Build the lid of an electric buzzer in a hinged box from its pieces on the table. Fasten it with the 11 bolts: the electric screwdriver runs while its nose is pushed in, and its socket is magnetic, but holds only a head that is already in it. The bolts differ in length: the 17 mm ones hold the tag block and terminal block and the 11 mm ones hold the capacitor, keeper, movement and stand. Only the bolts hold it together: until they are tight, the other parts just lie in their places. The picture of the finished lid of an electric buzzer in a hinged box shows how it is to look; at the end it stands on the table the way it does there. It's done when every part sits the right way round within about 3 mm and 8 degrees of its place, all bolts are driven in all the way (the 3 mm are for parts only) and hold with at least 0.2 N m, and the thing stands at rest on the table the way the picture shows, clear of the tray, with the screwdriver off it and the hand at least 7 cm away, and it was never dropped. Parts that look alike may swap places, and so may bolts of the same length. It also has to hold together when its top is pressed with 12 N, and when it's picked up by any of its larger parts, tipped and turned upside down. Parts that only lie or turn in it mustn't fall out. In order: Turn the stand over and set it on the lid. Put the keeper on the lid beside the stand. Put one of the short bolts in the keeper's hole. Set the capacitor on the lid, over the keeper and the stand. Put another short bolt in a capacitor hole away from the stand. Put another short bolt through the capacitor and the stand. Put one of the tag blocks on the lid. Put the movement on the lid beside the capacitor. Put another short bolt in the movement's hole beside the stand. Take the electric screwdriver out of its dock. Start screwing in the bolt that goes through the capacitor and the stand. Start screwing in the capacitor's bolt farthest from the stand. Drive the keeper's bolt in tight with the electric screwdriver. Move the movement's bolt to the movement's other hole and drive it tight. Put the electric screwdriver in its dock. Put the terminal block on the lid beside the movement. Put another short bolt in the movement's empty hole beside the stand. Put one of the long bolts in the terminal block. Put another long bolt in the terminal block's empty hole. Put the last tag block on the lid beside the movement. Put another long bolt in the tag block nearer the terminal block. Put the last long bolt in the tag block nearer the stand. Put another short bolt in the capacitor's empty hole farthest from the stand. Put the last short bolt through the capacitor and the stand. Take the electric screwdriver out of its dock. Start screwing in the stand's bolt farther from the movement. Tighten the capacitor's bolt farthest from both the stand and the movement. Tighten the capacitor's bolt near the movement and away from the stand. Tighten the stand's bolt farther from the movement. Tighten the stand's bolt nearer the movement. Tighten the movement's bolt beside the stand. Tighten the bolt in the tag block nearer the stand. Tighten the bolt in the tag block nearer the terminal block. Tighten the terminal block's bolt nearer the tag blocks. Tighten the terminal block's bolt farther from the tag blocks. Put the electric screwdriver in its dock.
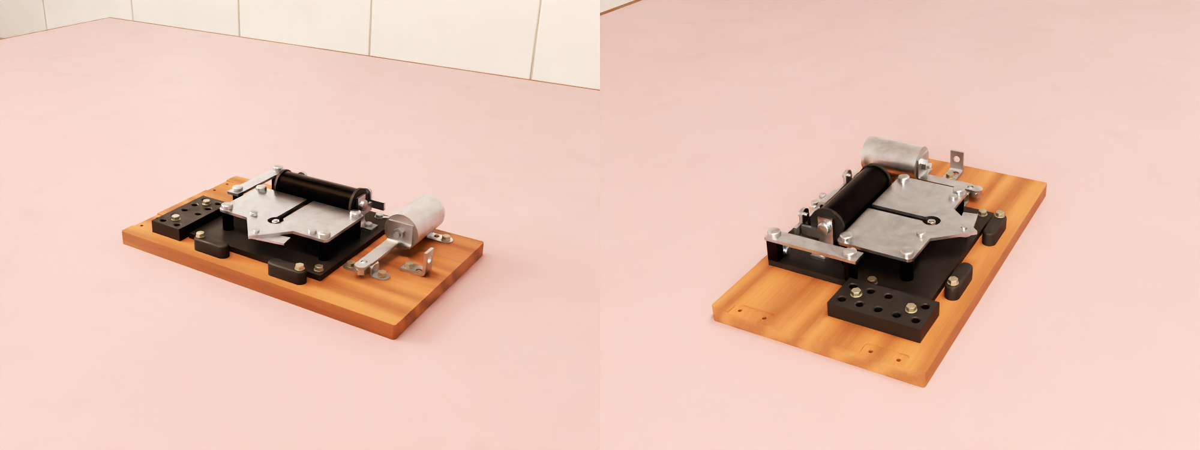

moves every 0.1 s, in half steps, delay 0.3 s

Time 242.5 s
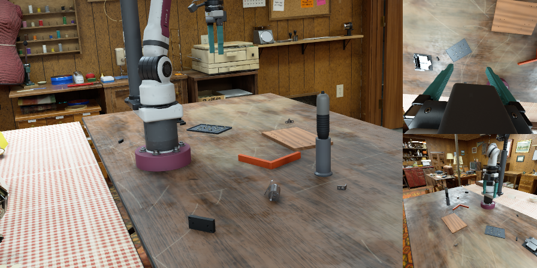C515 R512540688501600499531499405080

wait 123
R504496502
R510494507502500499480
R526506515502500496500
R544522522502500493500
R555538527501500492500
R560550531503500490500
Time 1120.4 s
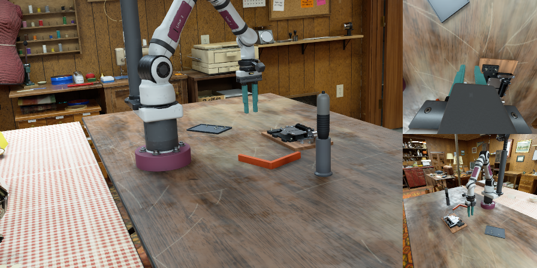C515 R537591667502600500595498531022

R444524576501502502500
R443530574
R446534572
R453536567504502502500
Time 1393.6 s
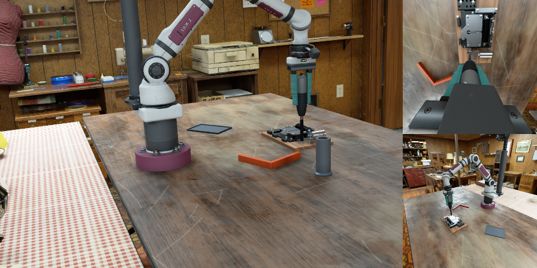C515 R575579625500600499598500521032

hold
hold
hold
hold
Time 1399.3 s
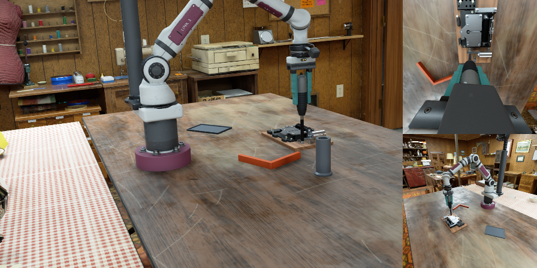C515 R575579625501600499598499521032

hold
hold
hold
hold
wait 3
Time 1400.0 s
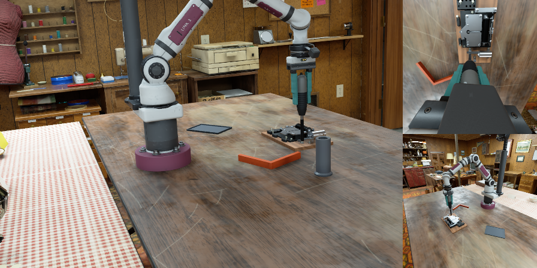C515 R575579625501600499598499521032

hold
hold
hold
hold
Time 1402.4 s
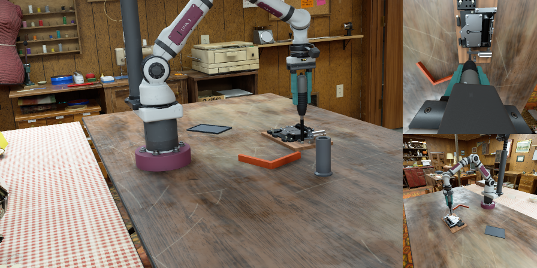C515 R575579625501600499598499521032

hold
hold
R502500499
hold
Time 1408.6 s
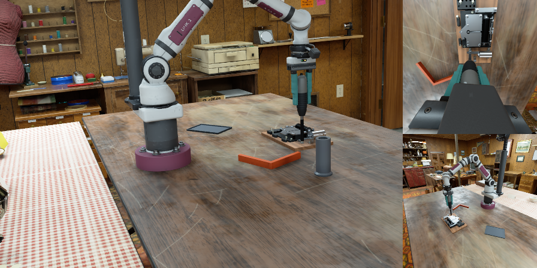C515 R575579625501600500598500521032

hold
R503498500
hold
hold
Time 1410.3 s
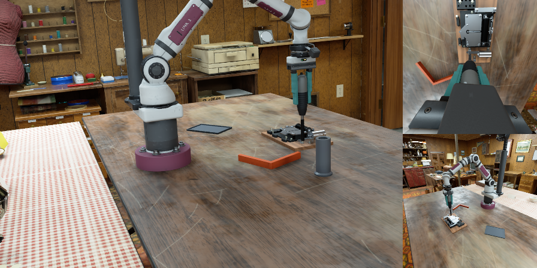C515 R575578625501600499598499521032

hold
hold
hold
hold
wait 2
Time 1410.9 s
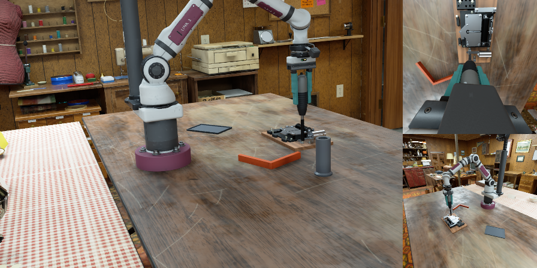C515 R575578625501600499598499521032

hold
hold
hold
hold
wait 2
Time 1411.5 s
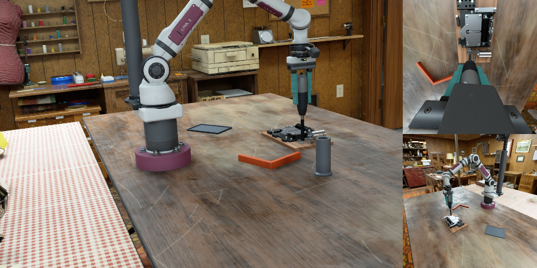C515 R575578625501600499598499522032

hold
hold
hold
hold
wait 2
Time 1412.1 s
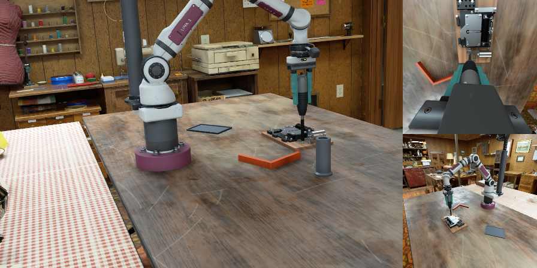C515 R575578625501600499598499521032

hold
hold
hold
hold
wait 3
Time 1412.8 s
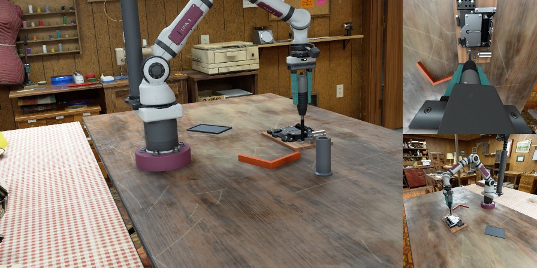C515 R575578625501600499598499521032

hold
hold
hold
hold
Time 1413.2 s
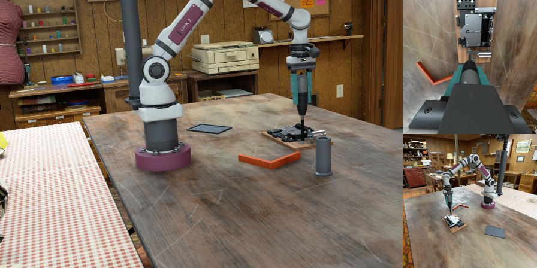C515 R575578625501600499598499521032

hold
hold
hold
hold
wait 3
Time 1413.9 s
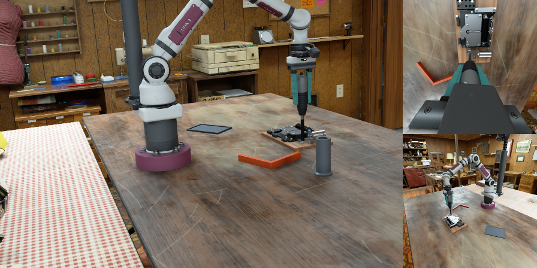C515 R575578625501600499598499521032

hold
hold
hold
hold
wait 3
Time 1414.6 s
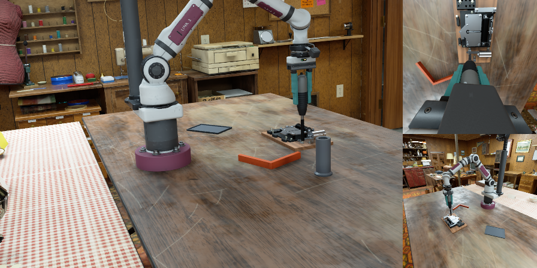C515 R575578625501600499598499521032

hold
hold
hold
hold
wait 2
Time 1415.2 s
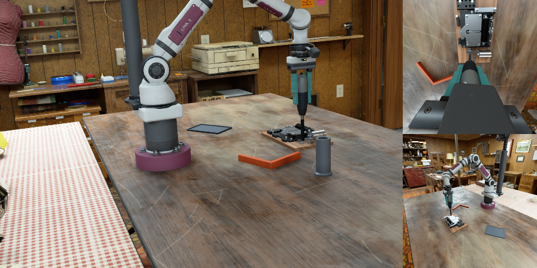C515 R575578625501600499598499521032

hold
hold
hold
hold
hold
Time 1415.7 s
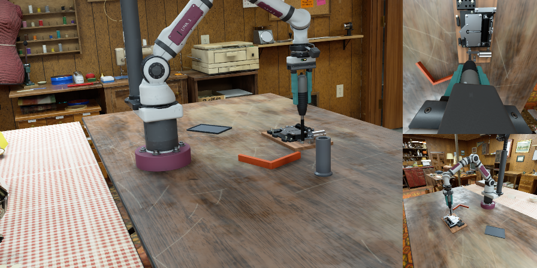C515 R575578625501600499598499521032

hold
hold
hold
hold
hold
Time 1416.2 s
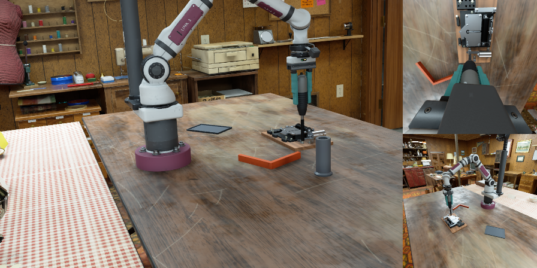C515 R575578625501600499598499521032

hold
hold
hold
hold
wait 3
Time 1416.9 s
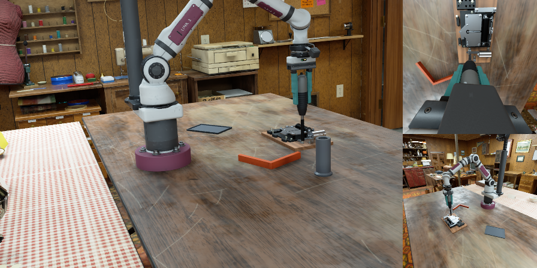C515 R575578625501600499598499521032

hold
hold
hold
hold
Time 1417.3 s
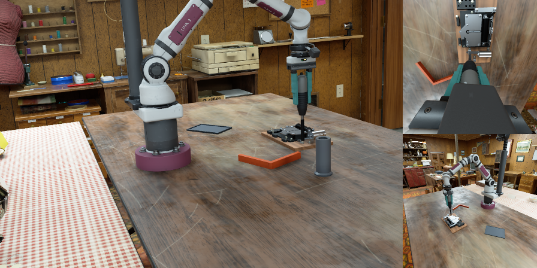C515 R575578625501600499598499522032

hold
hold
hold
hold
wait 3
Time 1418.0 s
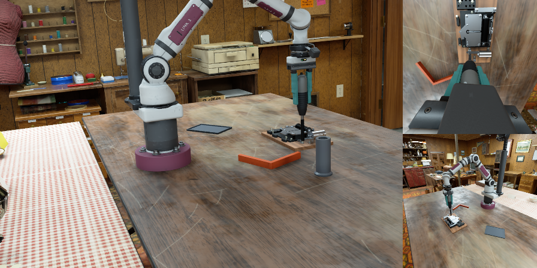C515 R575578625501600499598499522032

hold
hold
hold
hold
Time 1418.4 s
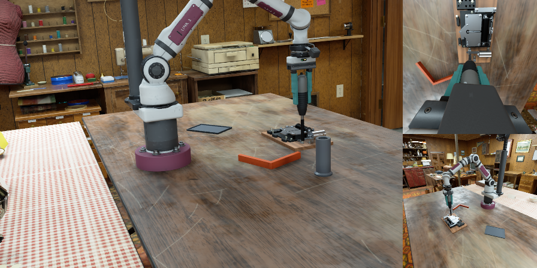C515 R575578625501600499598499521032

hold
hold
hold
hold
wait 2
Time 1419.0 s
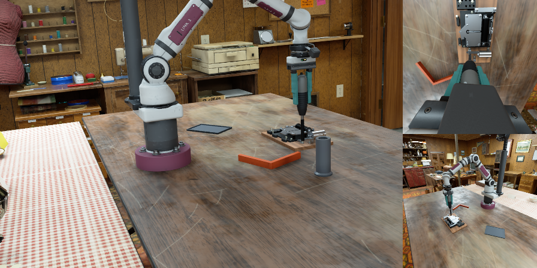C515 R575578625501600499598499522032

hold
hold
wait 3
R500494500
R502488499
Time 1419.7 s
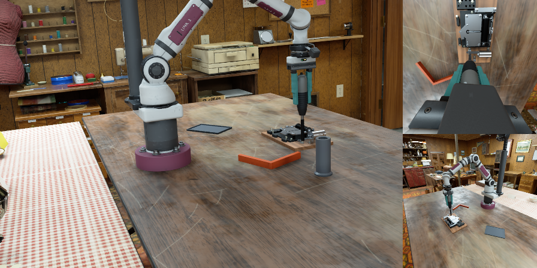C515 R575578625501600499598499522032

R499474498
R496462498
R489470495
R481492494
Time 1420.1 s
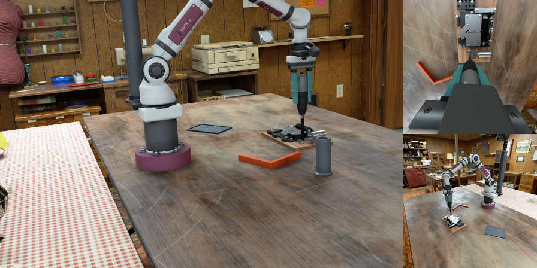C515 R575577625501600499598499521032

R485506496
R493510498
R497506500
hold
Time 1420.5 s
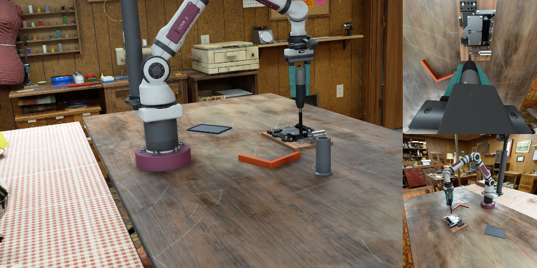C515 R573572624502600499598499521032

hold
hold
hold
hold
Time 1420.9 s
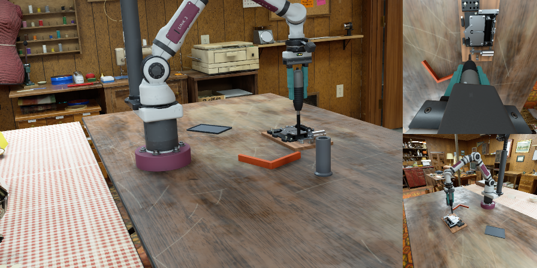C515 R572574624501600499598499521032

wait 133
R504502502
R512508506
R516514508
R509516506
R502512503
R501504502
hold
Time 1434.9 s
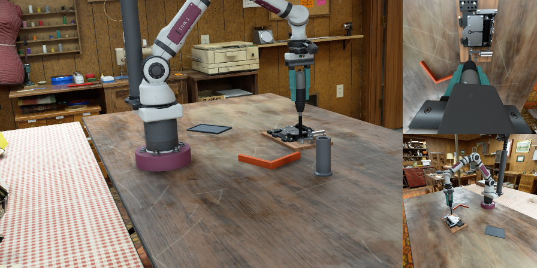C515 R574576625501600499598499522032

hold
hold
hold
hold
hold
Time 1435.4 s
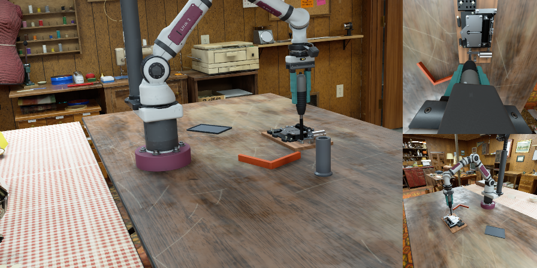C515 R574578626501600499598499522032

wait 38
R500500500
hold
R499502498
R499502498
hold
R500504500
R502504499
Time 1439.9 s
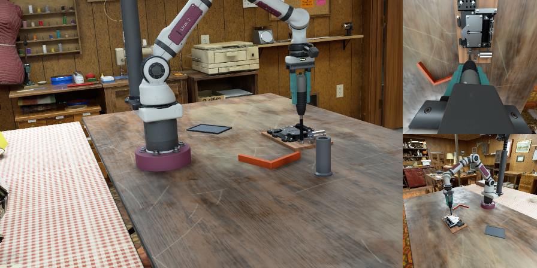C515 R574578626501600500598499521032

R502504499
hold
hold
hold
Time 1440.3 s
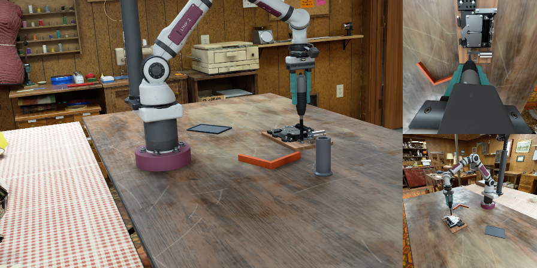C515 R574579625501600499598499521032

hold
hold
hold
hold
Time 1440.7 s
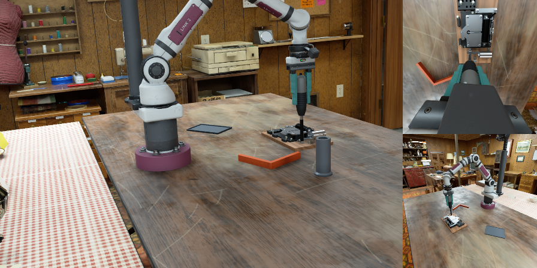C515 R574579625501600500598499521032

hold
hold
hold
hold
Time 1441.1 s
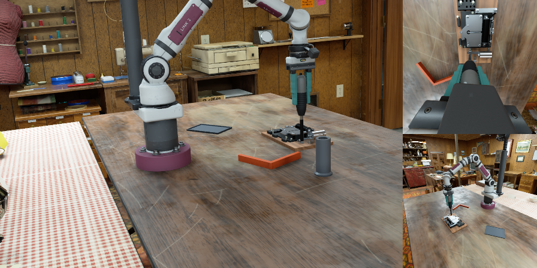C515 R574579625501600500598499521032

hold
hold
hold
hold
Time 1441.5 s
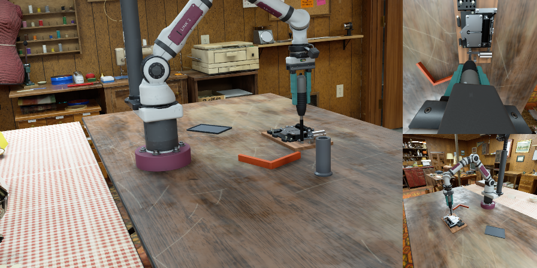C515 R574579625501600500598499521032

hold
hold
hold
hold
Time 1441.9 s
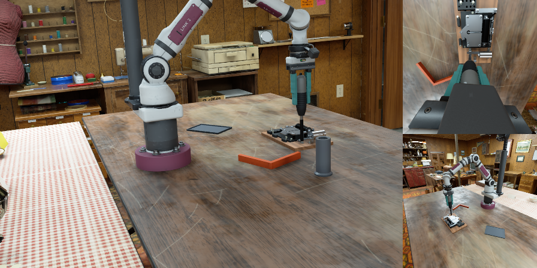C515 R574579625501600500598499521032

hold
hold
hold
hold
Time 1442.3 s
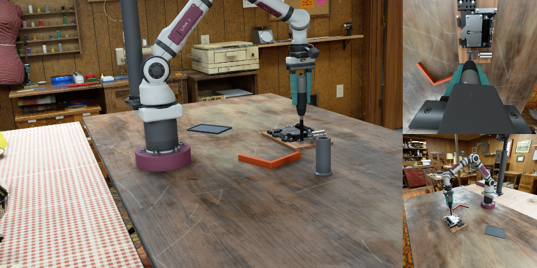C515 R574579625501600500598499521032

hold
hold
hold
hold
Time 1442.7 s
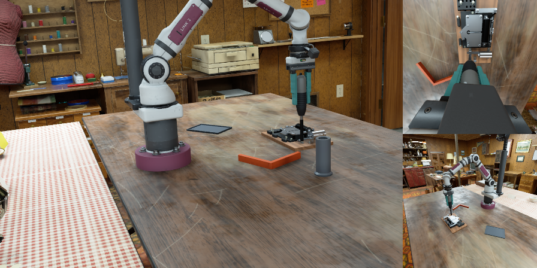C515 R574579625501600500598499521032

hold
hold
hold
hold
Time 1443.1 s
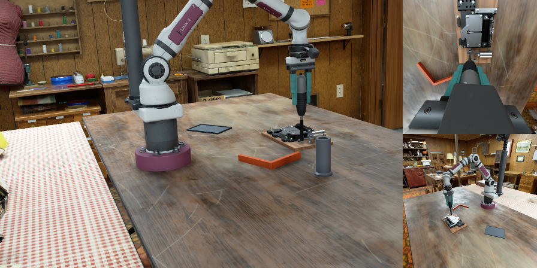C515 R574579625501600500598499521032

hold
hold
hold
hold
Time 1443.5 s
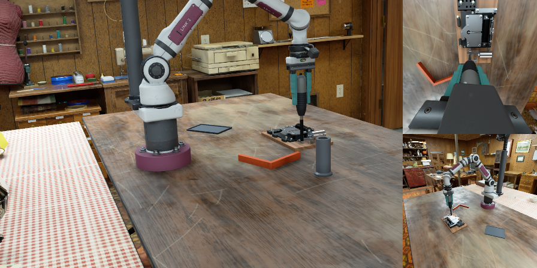C515 R574579625501600500598499521032

hold
hold
hold
hold
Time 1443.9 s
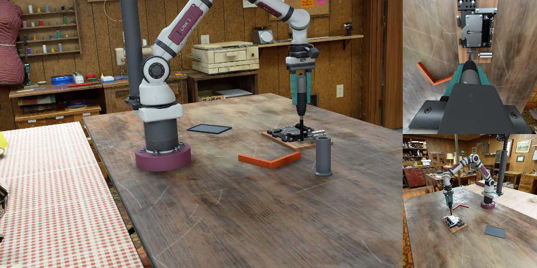C515 R574579625501600500598499521032

hold
hold
hold
hold
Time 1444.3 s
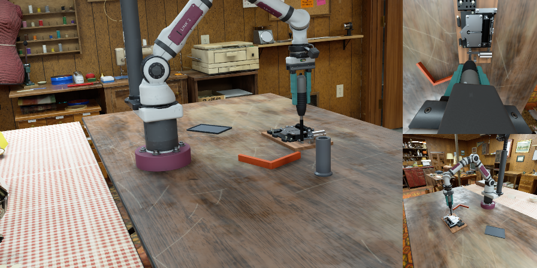C515 R574579625501600500598499521032

hold
R502500499
hold
hold
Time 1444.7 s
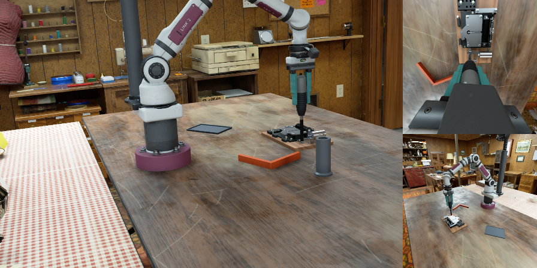C515 R574579625501600500598499521032

hold
hold
hold
hold
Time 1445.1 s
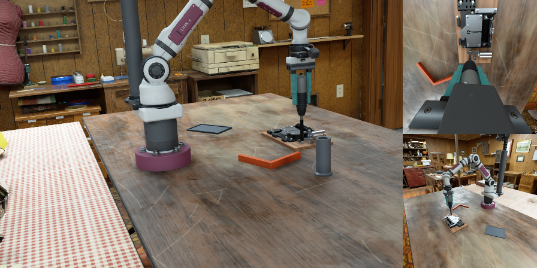C515 R575579625501600500598499521032

hold
hold
hold
hold
